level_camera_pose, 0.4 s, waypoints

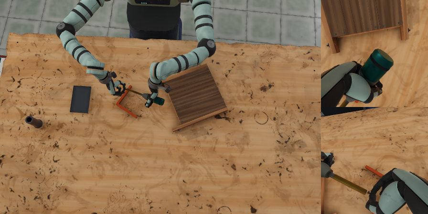R -168 1344 439, 76 61 21, -26 58 -77, 0, tips 15 32 90, 16 42 92, 5 36 58. L -55 1321 349, -48 37 -79, -19 -93 -32, 0, tips 13 -36 102, 19 -42 104, 4 -35 99. Base. Camera 1466, 1 97 25, 100 -1 0
R458836360576561521474558423000t500500500i500500500m500500500 L486830337452537421481407468000t500500500i500500500m500500500 B500500500

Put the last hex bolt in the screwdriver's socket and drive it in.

R459836360576562521474558423000t500501499i501498498 Lt496482491i498507497m498513489
